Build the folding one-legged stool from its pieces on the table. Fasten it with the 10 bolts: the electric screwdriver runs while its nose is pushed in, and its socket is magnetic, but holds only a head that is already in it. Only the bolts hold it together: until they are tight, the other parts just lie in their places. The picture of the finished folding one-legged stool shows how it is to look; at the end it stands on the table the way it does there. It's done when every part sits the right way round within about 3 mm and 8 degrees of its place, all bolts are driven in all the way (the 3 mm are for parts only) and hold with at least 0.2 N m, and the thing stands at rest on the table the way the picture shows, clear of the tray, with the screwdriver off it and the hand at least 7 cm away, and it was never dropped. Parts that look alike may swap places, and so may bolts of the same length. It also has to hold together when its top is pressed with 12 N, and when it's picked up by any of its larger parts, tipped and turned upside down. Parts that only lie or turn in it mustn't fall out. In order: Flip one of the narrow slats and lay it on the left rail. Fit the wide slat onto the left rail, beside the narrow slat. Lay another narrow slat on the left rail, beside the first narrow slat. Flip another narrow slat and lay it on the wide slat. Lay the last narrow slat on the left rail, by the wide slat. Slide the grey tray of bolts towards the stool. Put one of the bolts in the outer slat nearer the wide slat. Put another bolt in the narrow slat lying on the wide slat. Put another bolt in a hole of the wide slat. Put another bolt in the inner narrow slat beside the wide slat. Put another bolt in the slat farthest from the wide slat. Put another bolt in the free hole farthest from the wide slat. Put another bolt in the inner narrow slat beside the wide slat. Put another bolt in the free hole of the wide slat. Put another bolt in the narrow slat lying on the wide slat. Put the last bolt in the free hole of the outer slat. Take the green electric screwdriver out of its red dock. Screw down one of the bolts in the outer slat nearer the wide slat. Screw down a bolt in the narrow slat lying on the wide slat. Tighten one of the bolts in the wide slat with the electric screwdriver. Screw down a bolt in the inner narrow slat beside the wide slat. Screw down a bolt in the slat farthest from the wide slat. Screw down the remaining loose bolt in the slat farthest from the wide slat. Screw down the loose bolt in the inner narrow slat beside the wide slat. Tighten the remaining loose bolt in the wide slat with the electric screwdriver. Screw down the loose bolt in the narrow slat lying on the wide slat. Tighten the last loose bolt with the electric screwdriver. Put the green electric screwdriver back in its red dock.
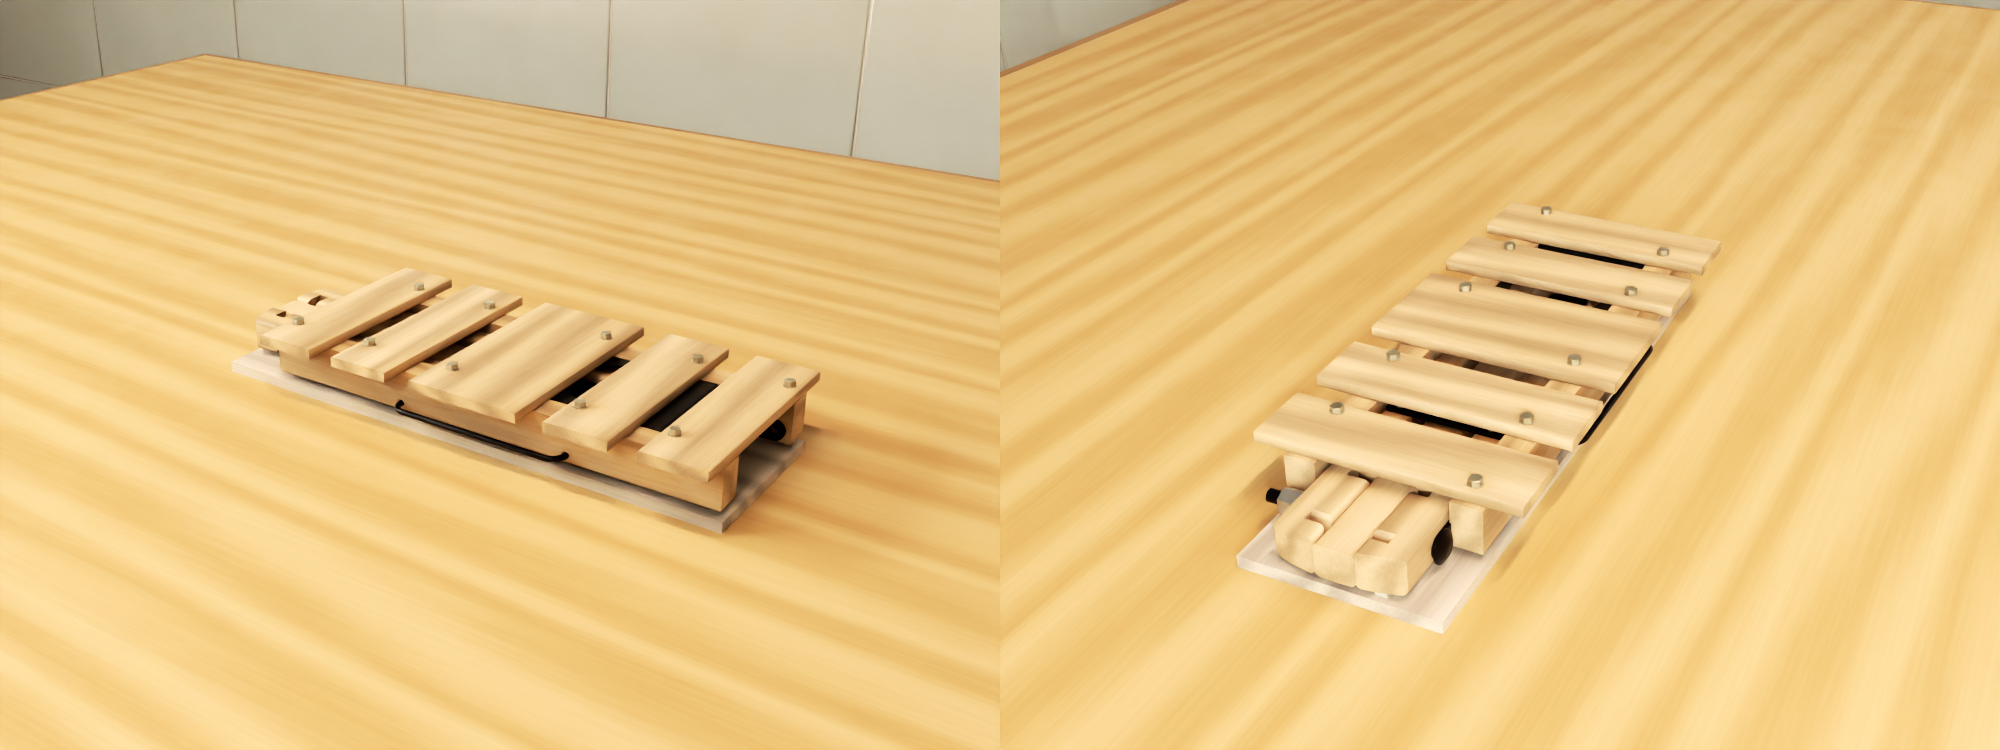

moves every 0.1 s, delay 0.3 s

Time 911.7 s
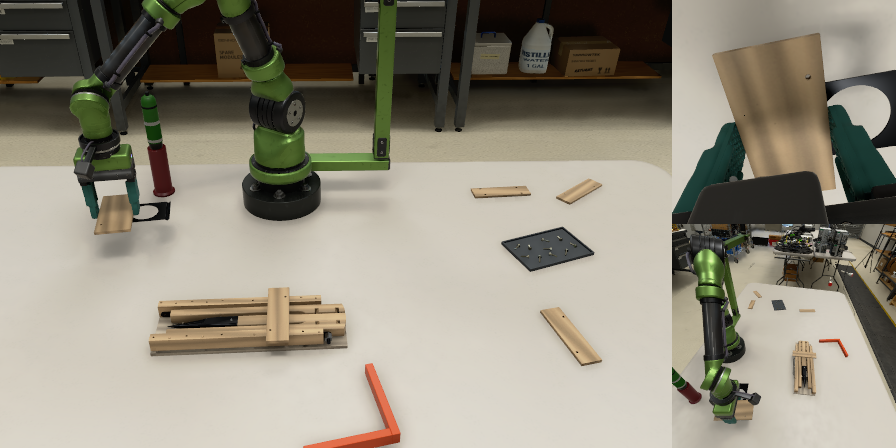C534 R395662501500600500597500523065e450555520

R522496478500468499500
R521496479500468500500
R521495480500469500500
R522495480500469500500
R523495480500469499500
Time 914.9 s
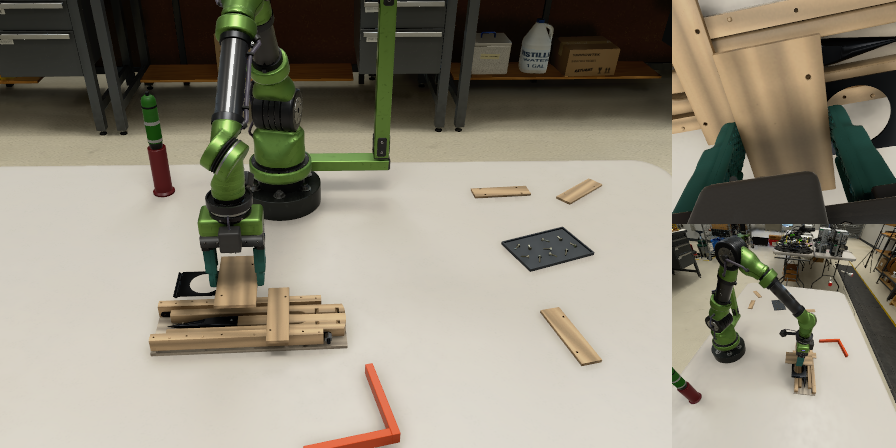C534 R459661449500600500400500495065e463556510

R500500500
hold
R500501499
R500506493
R500511487
R500513483
R500513482
R500511486e494509486
R500509492
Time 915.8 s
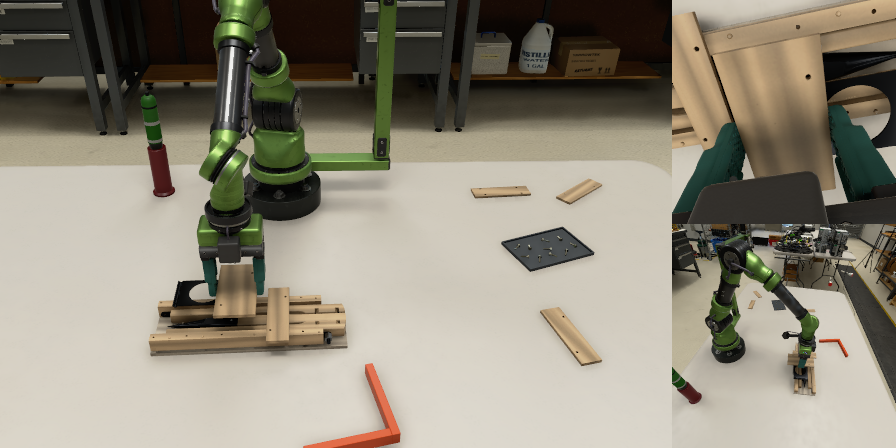C534 R459664445500600500400500495065e463558507

R500509497
R500508500
R500506501
R500503500
hold
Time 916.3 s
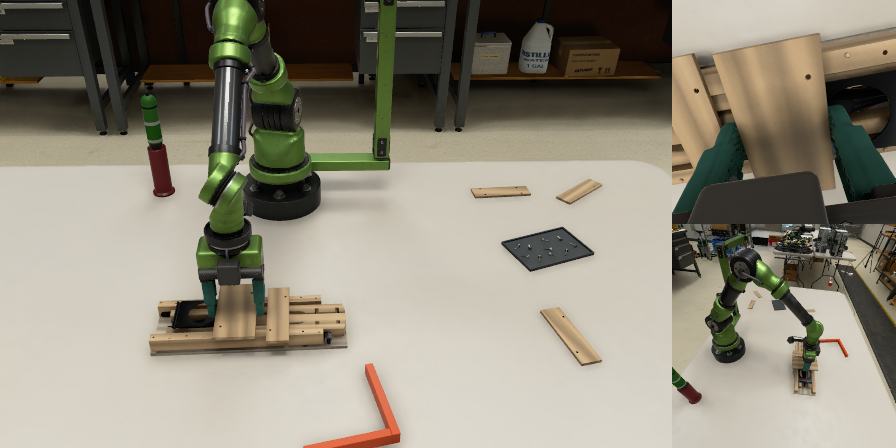C534 R459670440500600500400500495065e461562500

R499502499
hold
hold
R500502499
R501502499
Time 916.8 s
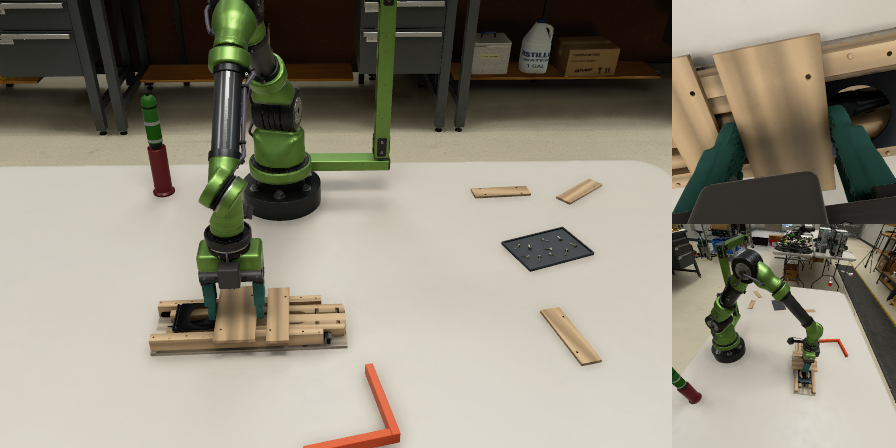C534 R459671440500600501400500495065e461563499

R500502500
hold
hold
R499502500
R500502499
hold
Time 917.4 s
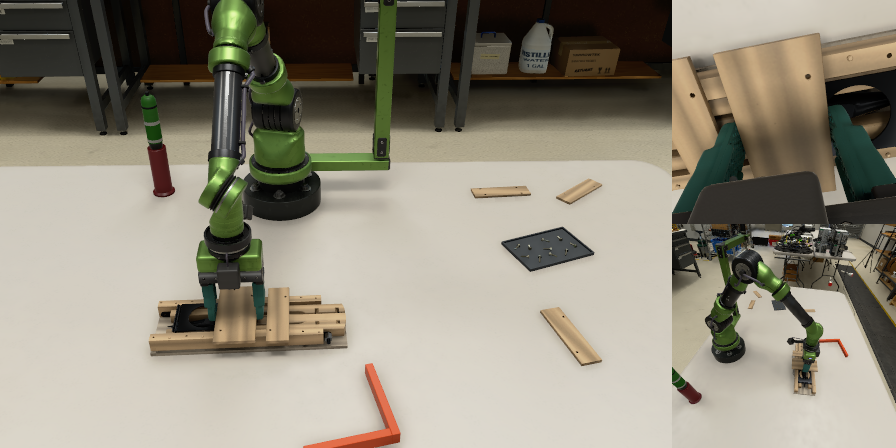C534 R459671440500600500400500495065e460563499

R501503499
R501502501
R500501501500500500500
R499501501
hold
R499502501
hold
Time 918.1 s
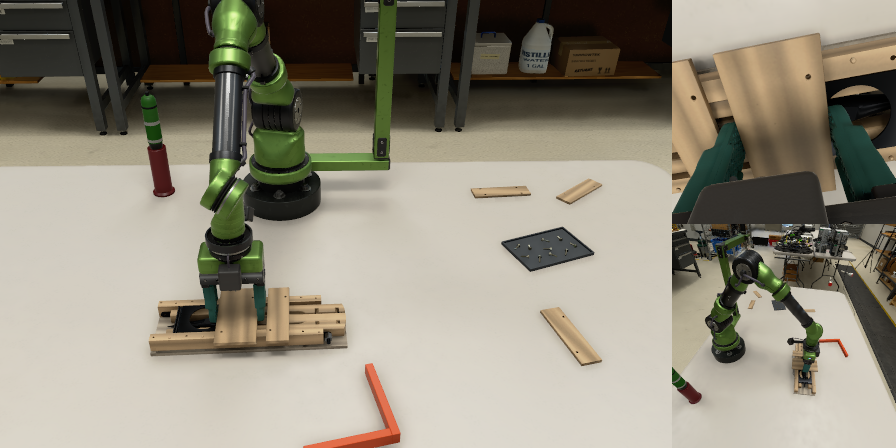C534 R459672440500600499400500495065e461563499

hold
hold
hold
hold
hold
R499502501501500500514
R499501501501500500505
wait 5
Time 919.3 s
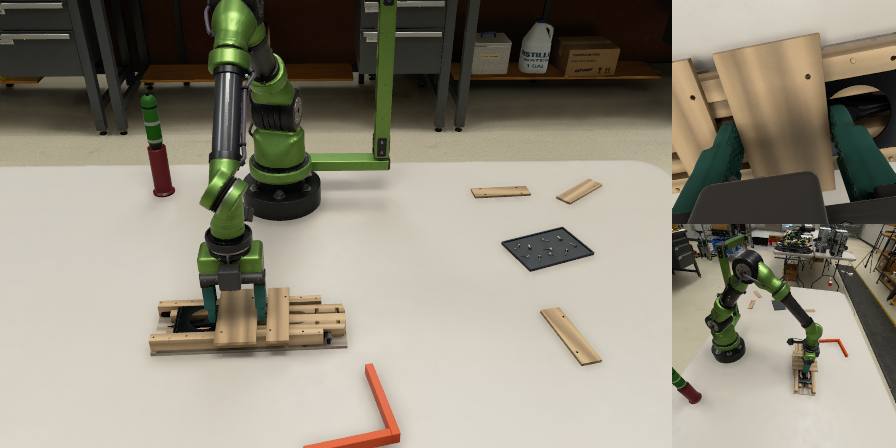C534 R459672440500600499400500495074e460563499

hold
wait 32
R500493500
R500483499
R507474500
R517470502499499500500
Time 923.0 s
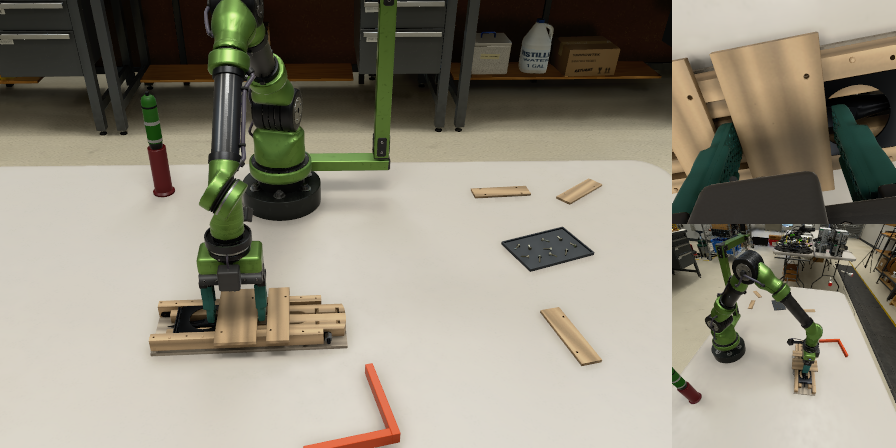C534 R459672440500600500400500494070e460563498

R531472502
R544479502498498500500
R552484501498498500500
R553487502498498500500
R553489502498498499500
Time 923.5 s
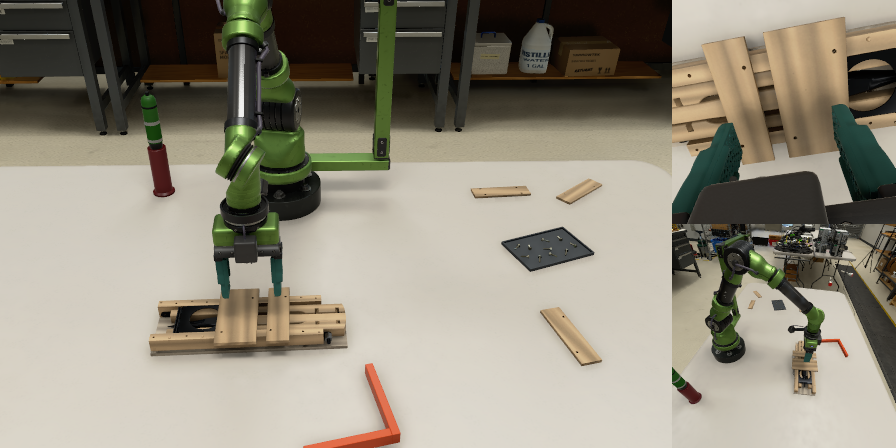C534 R468658440500600498400500493070e464559505

R553491502498498499500
R554492502497498500500
R554493503497498500500
R555495505498498499500
R554497506498498499500
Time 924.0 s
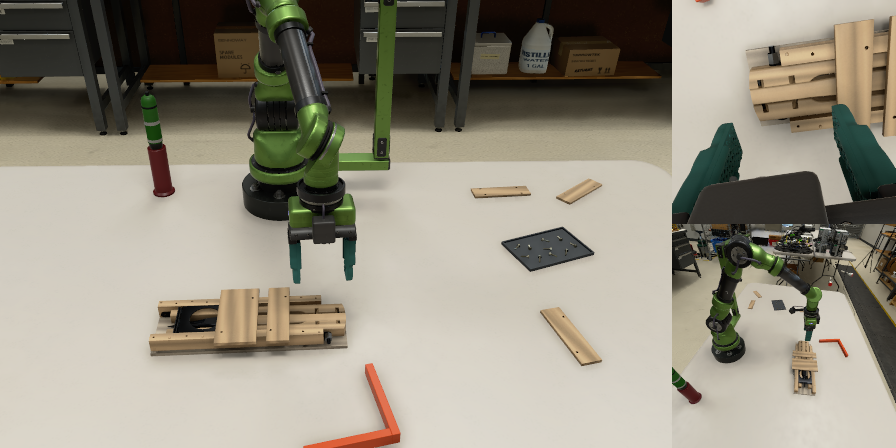C534 R496652441500600494401500490070e473557509

R554498506498497499500
R555497506497497499500
R555498505497498499500
R556499504497498499500
R556501503498498500500
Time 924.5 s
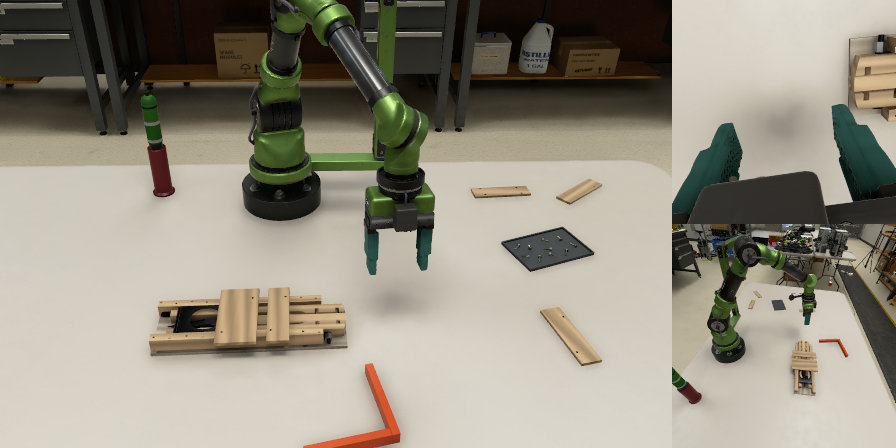C534 R525650444501599490401500485070e483559507

R556503502498498499500
R555506501497498499500
R554507501497497499500
R553508503497497499500
R553509503497498499500
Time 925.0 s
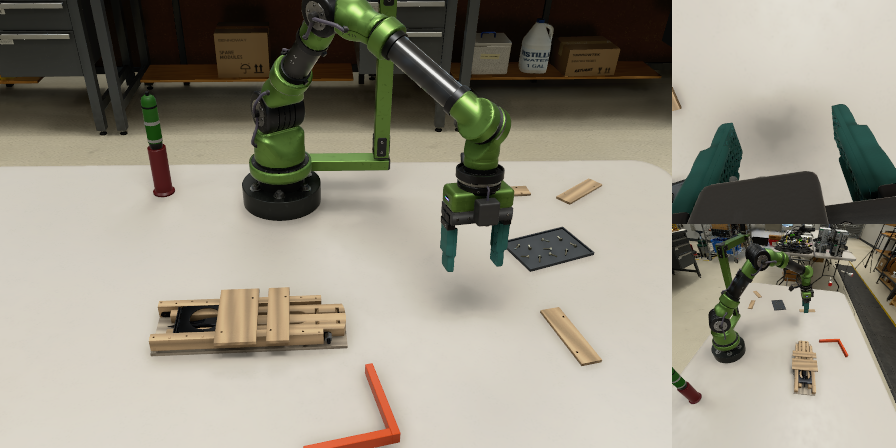C534 R555650445503599486402500482070e497566502

R550508504498498499500
R545507504498498499500
R535506503498498499500
R524505502
R513502500
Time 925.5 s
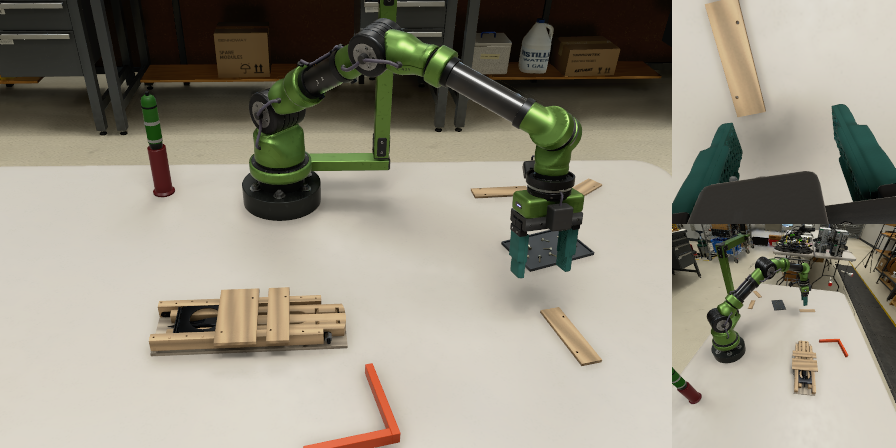C534 R583654447504598482402500478070e515581500

R506501500
hold
hold
hold
hold
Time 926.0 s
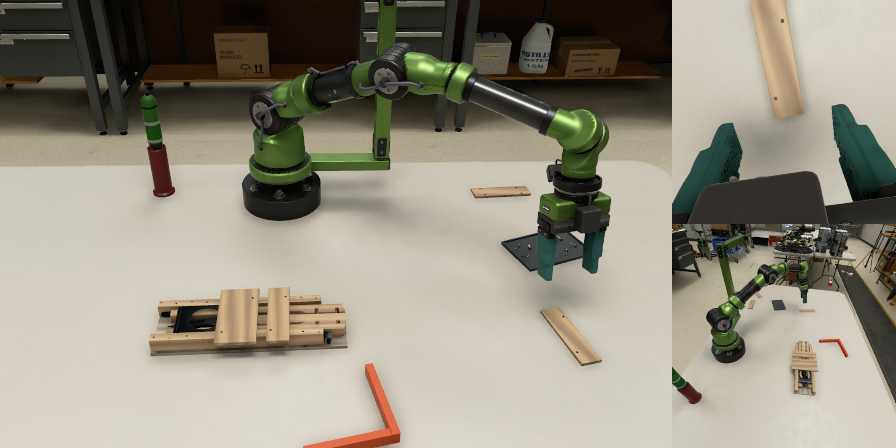C534 R592656448505598480403500477070e524591500

hold
R500500500499500500500
hold
R500503500500500500495
R499512500502500500500
R499523500503500501485
R500532499504500501500
R501534499503499501484
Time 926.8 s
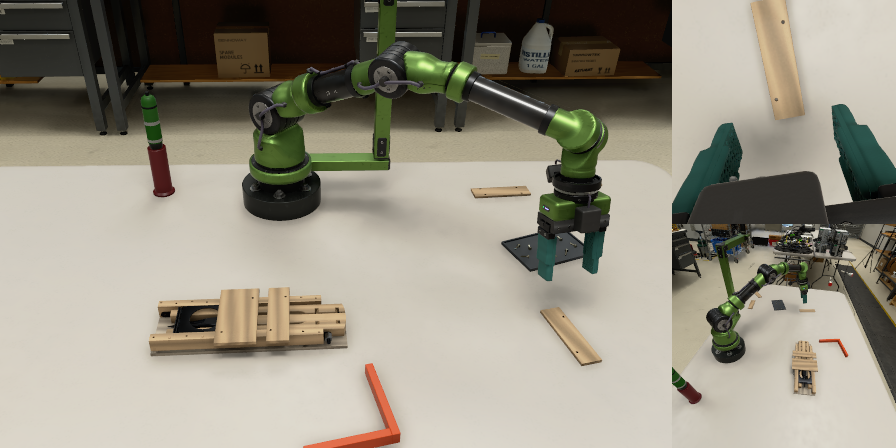C534 R592657448505598479403500477070e524591500

R501530499503499500500
R501523500502500500500
R500517500
R500514501
R500513500
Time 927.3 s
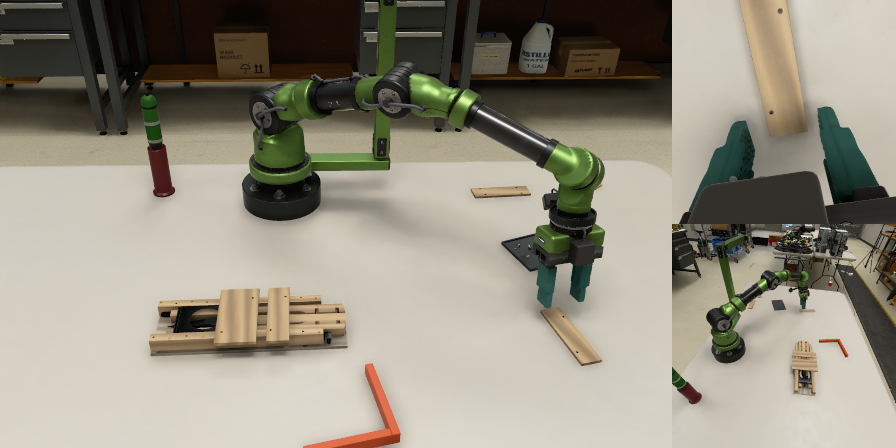C534 R592671447504599486403500476050e526599497

R500511499
hold
hold
hold
R500500500500500500480
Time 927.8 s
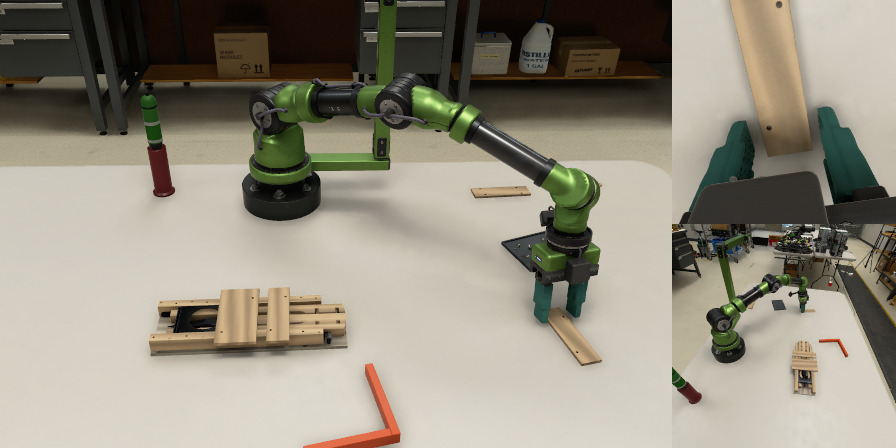C534 R592679447504599486403500476050e527603496

hold
hold
hold
hold
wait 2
R500500500500500500492
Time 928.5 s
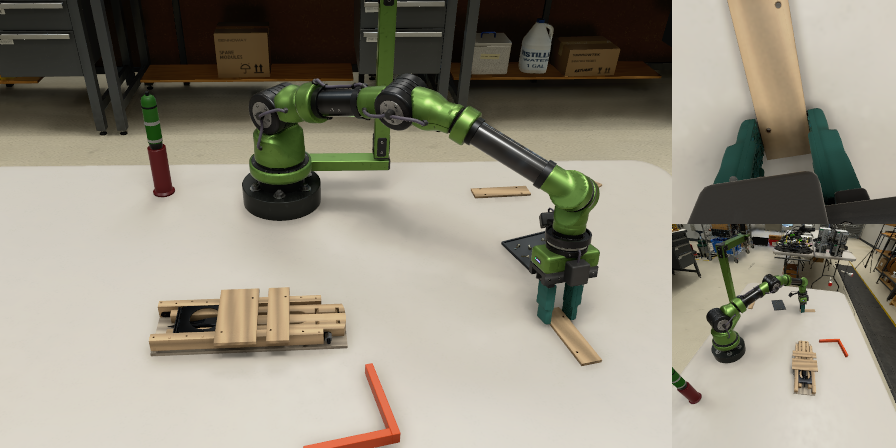C534 R592680447504599486403500476035e527603496

R498500503
R491500510
R484500518e486471501
R480501523
R481501523
R483501519
R488500513501500501514
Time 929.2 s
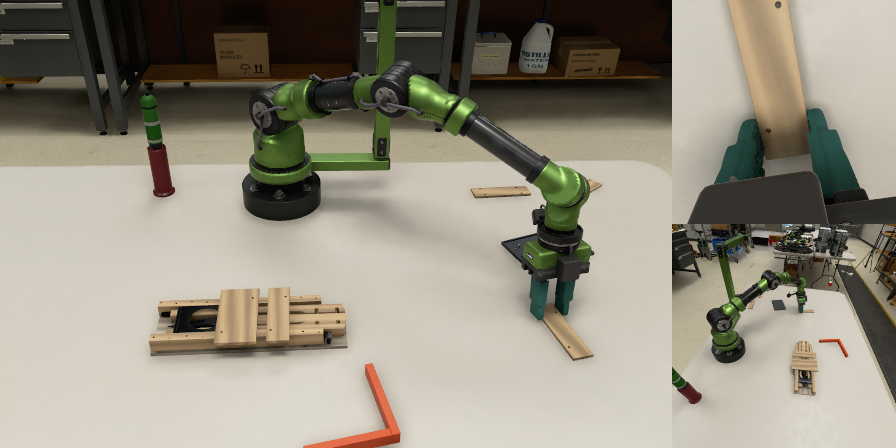C534 R588680451504599486403500476035e524596497

R494500507
hold
hold
hold
hold
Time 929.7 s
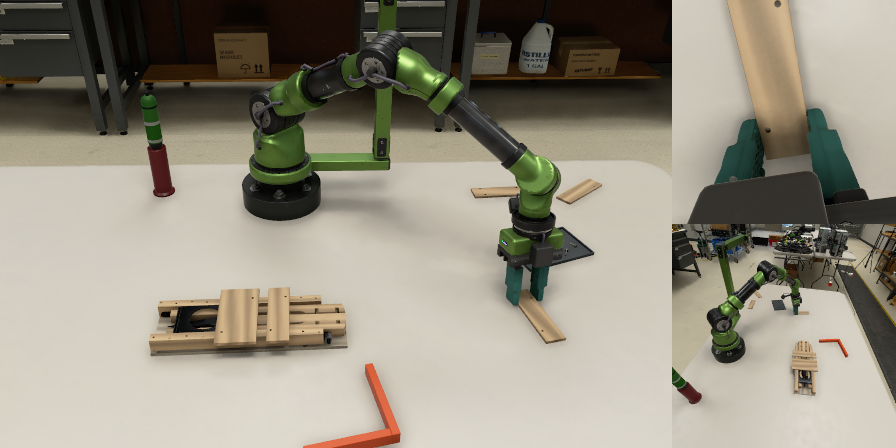C534 R581680460503599486403500476035e519586499

hold
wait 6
R500492500
R500480499500500500505
R502471493504500501500
R505468486508500502500
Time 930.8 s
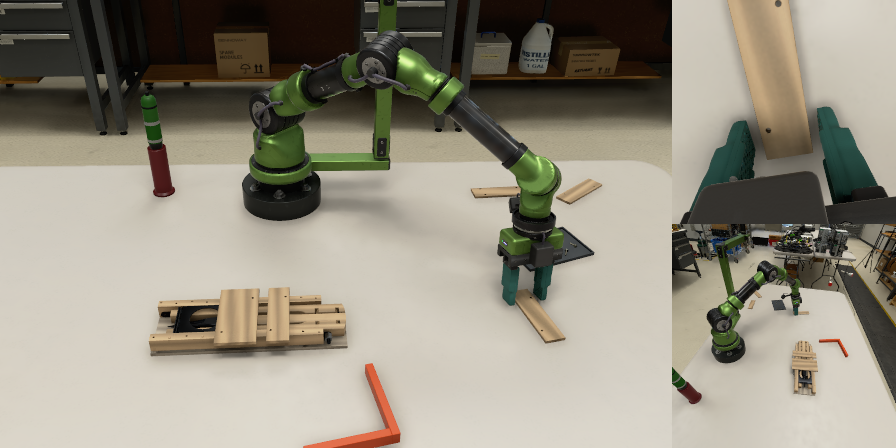C534 R581680460503599487403500476049e519586499

R505473485509500502500
R503480489508500502505
R501489493505500501497
R500495496
hold
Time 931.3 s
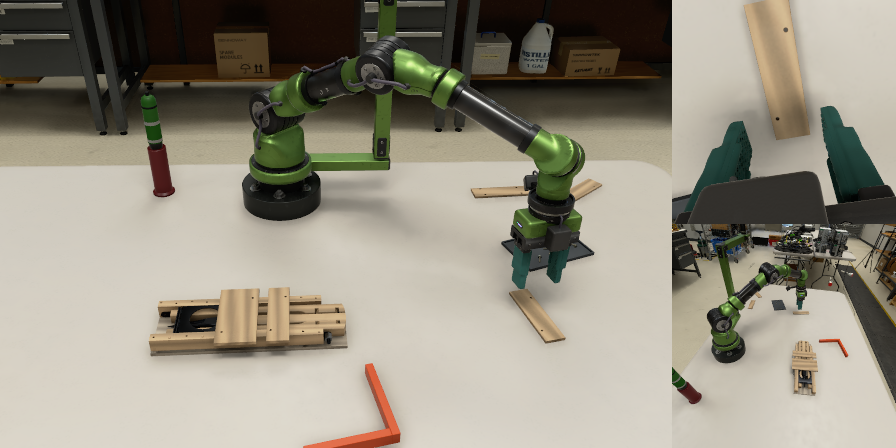C534 R583665455501600497403500476054e518587497

R500499500500500500507
hold
hold
hold
hold
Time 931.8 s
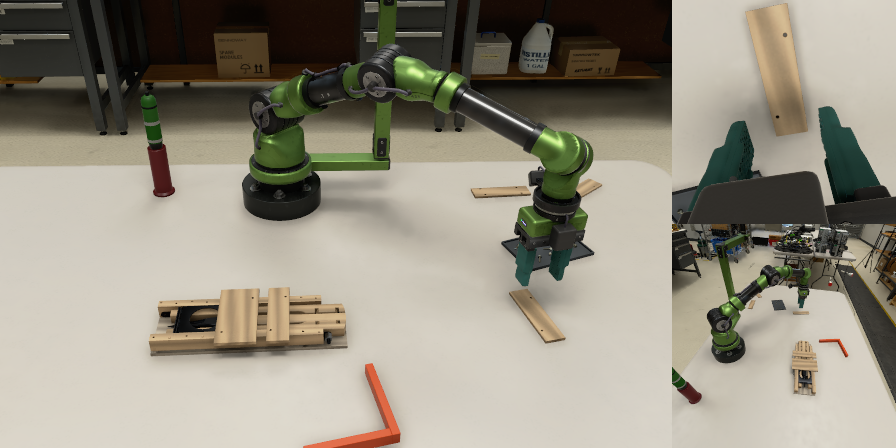C534 R583663453500600500403500476051e519590496

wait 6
R500505499
R501513496
R502521493
R503526492
R503525493
R502520495500499500500
R500516497
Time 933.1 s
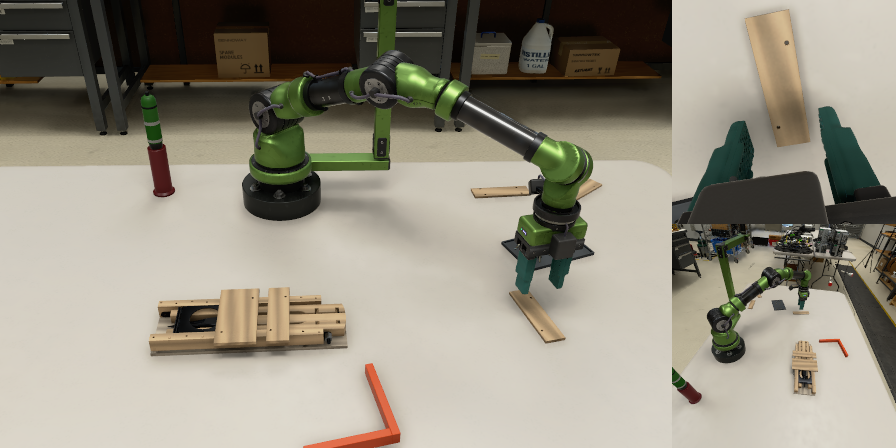C534 R583668452500600500403500476051e520594494

R499515499
R499512500
R500506500
hold
hold
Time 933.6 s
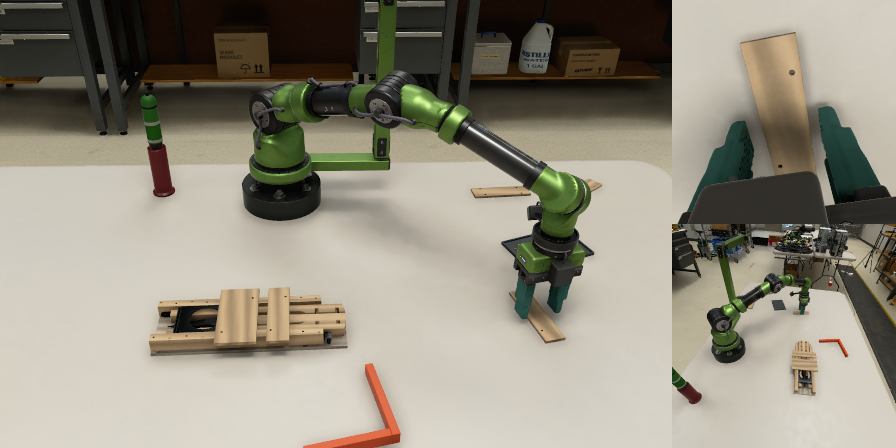C534 R584678449500600500403500476051e522601492

R500500500500500500478
hold
hold
hold
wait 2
R500499500500500500493
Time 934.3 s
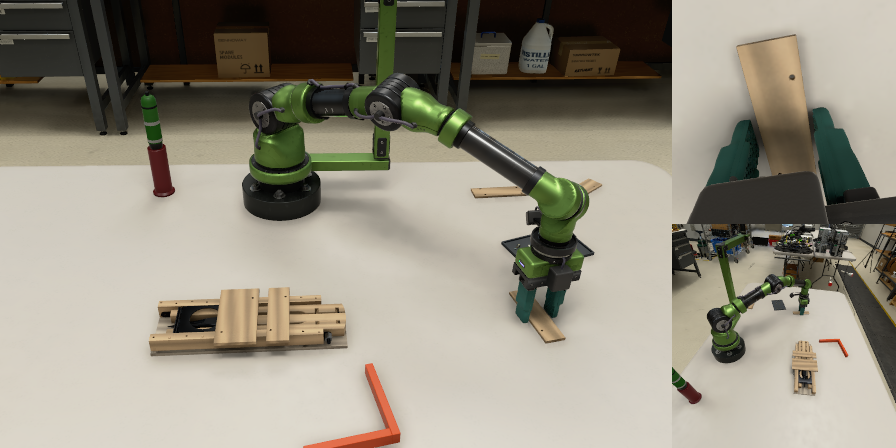C534 R584680449500600500403500476036e522601492

hold
R500500500500500500504
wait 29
R500498500
R500490500
R499480500
R492469500500501500500
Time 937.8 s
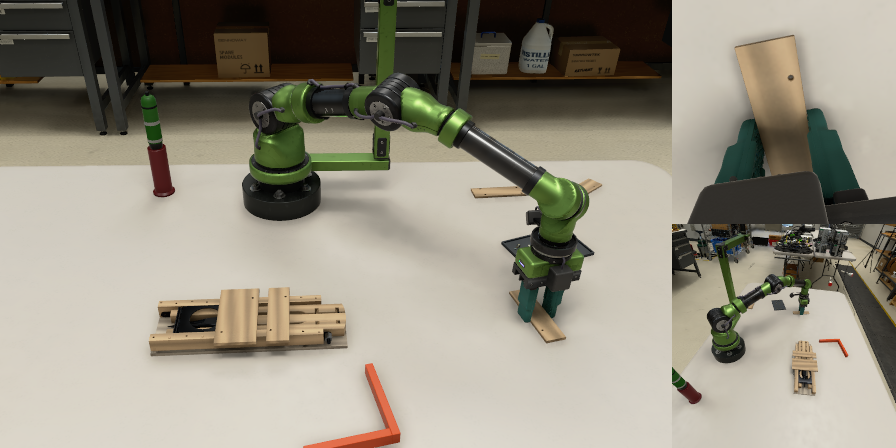C534 R584680449500600500403500476035e522601492

R483463499
R468467498500502500500
R454477499500503501500
R446483499501503501500
R444485497501503500500e459464504
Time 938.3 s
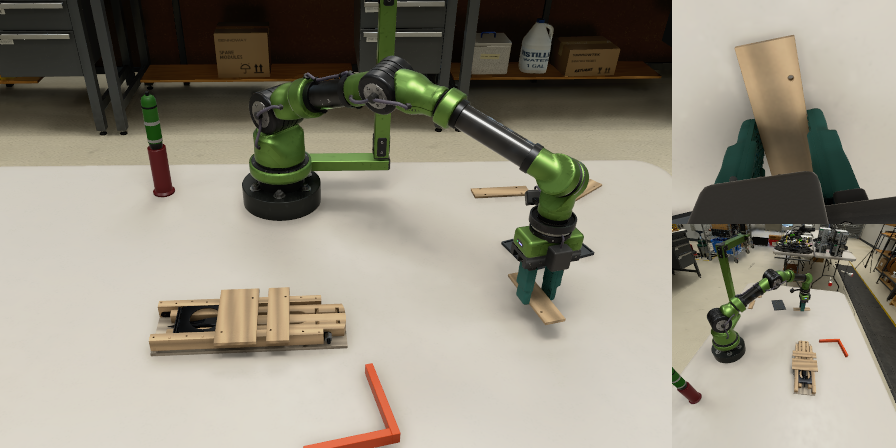C534 R581668449501600500403500476035e519593493

R443487497500503500500
R444489498500503501500
R444492499501503501500
R442495499501503500500
R442498498500503500500
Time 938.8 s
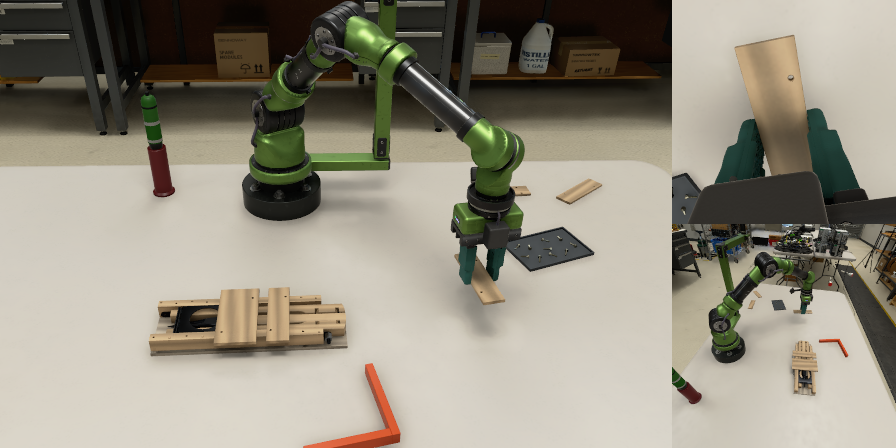C534 R553658448501600499402501482035e499572496

R444500497500503501500
R445501497500503501500
R445502498500503500500
R444505501501503500500
R444507503501503501500
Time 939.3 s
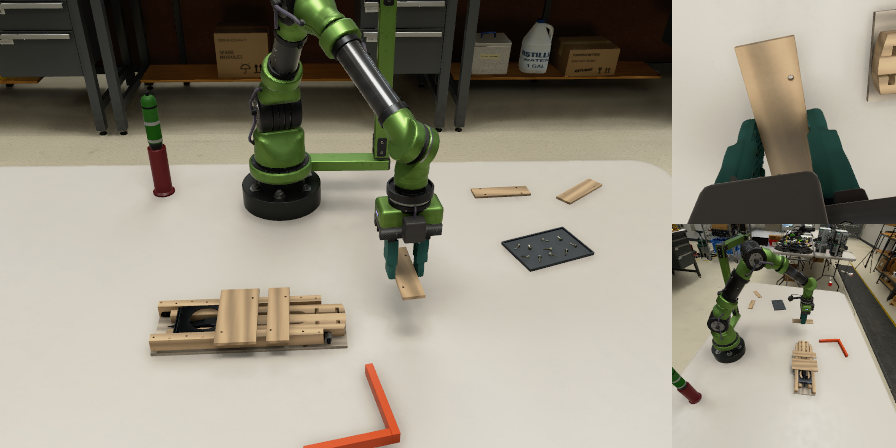C534 R523656447500600499401500487035e483561503

R450508502500503501500
R458508499
R468507498500502500500
R477505499
R487503500
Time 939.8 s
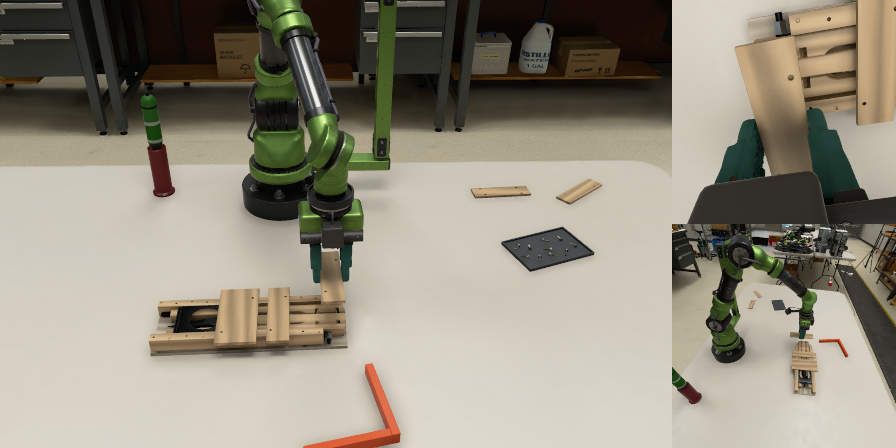C534 R494659448500600500400500492035e473557508

R494501499
hold
R500500500
hold
hold
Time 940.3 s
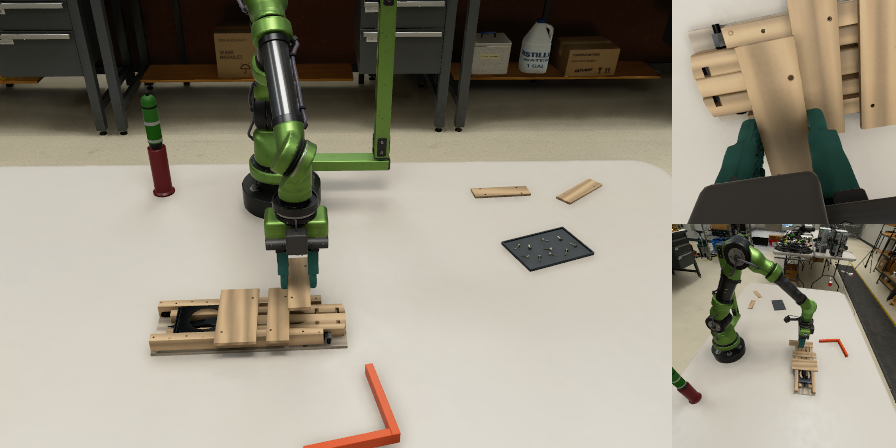C534 R483661447500600500400500494035e469557508

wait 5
R501501499
R504507494
R508513490
R510516489
R510514489
R507512492
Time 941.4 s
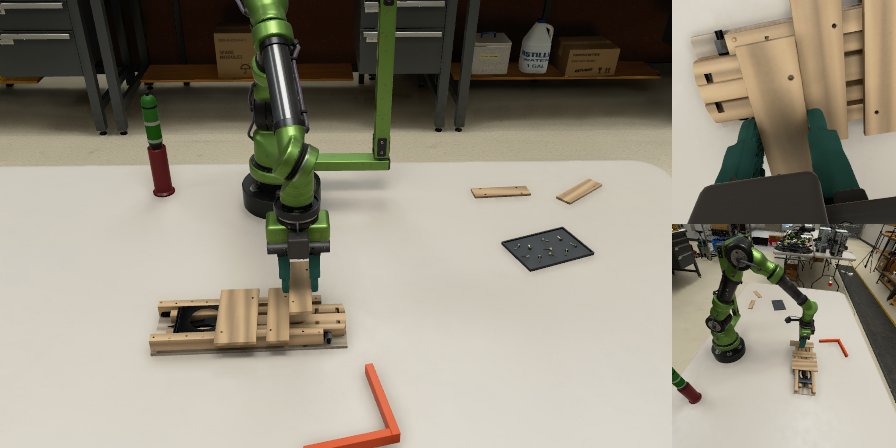C534 R485663446500600500400500494035e470558507

R503511496
R500510499
R499508500
R499505501
hold
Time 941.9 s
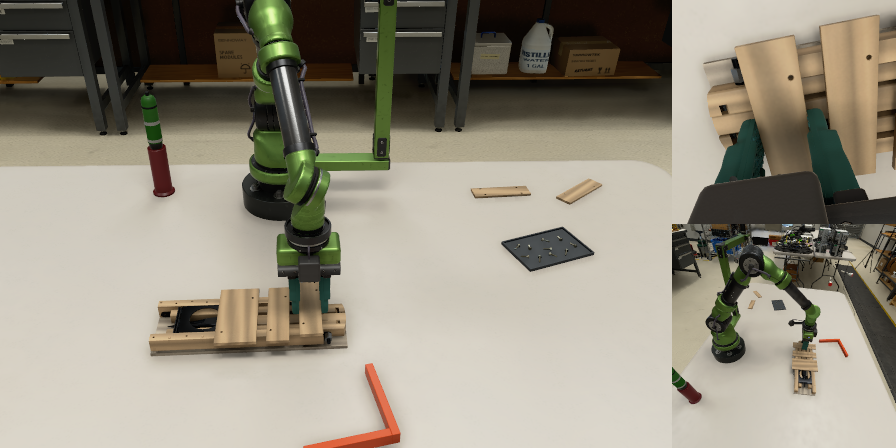C534 R488670442500600500400500494035e471562499

R500501500
R499501499
hold
R500501499
hold
R500501500
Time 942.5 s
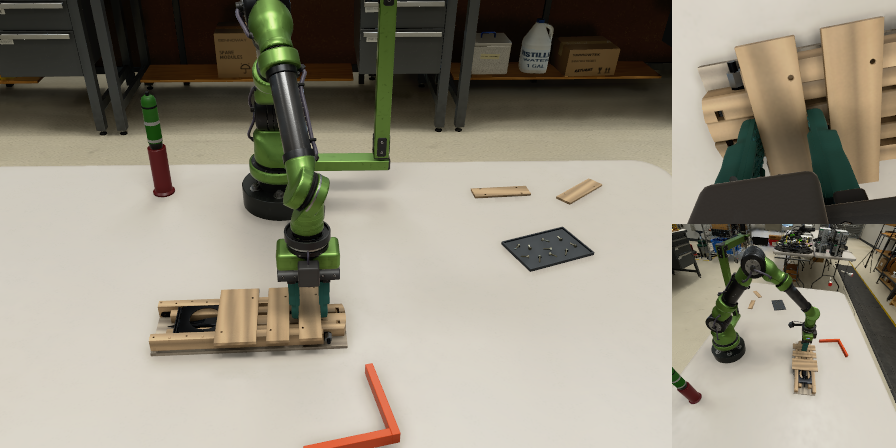C534 R488672442500600500400500494035e471563498

R500501501
R499501502
hold
hold
R500501501
hold
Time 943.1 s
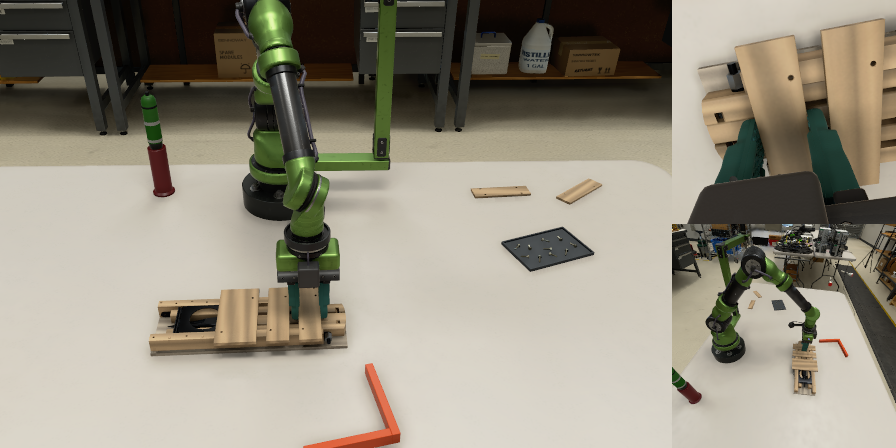C534 R488672442500600499400500494035e471563498

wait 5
R500501501500500500515
R500500501500500500505
hold
hold
hold
R500499500
hold
hold
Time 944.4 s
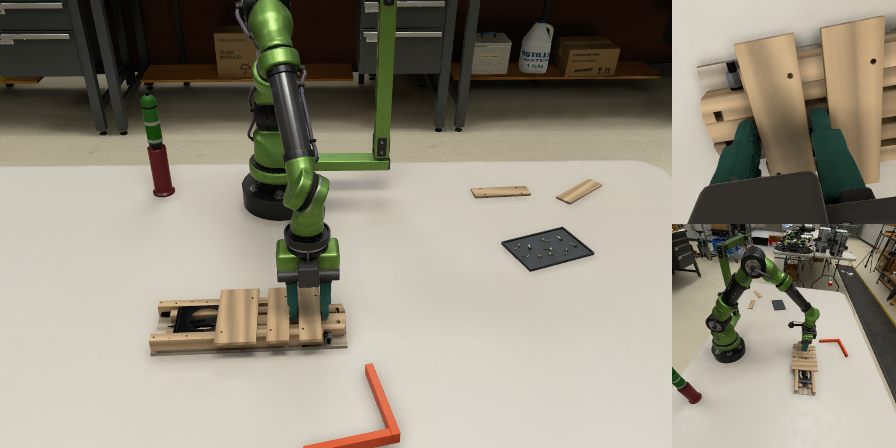C534 R488672442500600500400500494040e471563498

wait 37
R500495500
R501486499
R505477502500499500505
R511471510500495500500
R519472521500491500500
R527480532501487500500
R533487539501484500504
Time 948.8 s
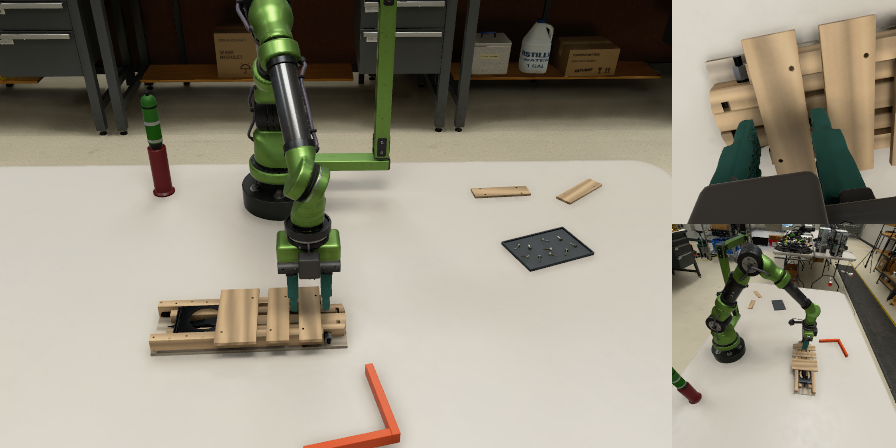C534 R489666442500600500400500494040e471561501

R535490540500483500500
R535491540500482500500
R534492540500482500500
R535493540501483500500
R536495540501483500500
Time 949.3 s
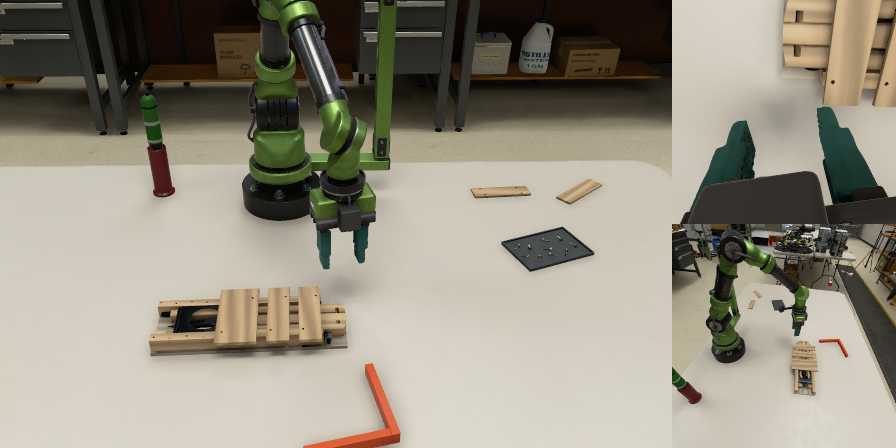C534 R503656458500600499405500470049e474554516

R537496541501483500505
R538497542500483500500
R538498543500483500500
R537499542500483500500
R537500541501483500505
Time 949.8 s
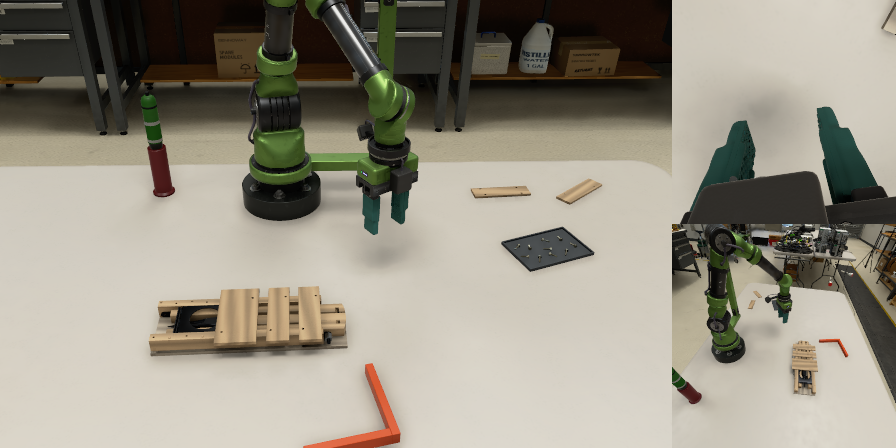C534 R522653480500600500419500441049e477551526

R536500542501483499497
R535502543500482499500
R535503542500482500500
R536505541501483500500
R537506540501483499500e526511485
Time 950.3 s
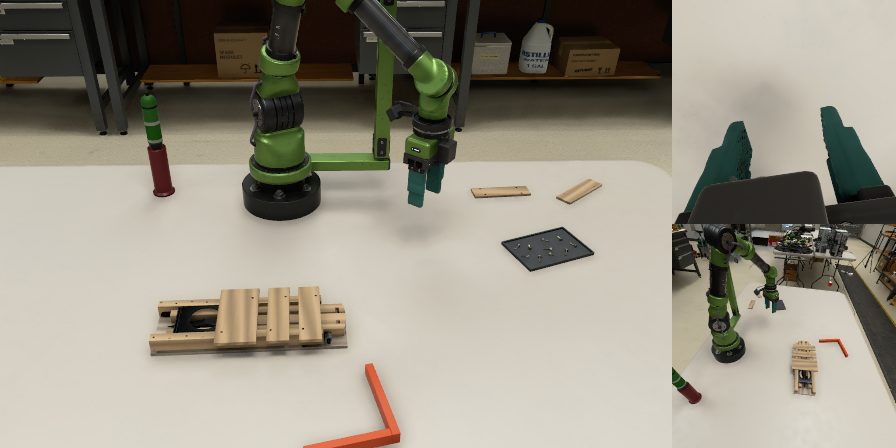C534 R542652502500600500442500419054e483551527

R537507540500483499500
R536508540500483500500
R535510540500483500500
R534512539500483499500
R532512537500484499500
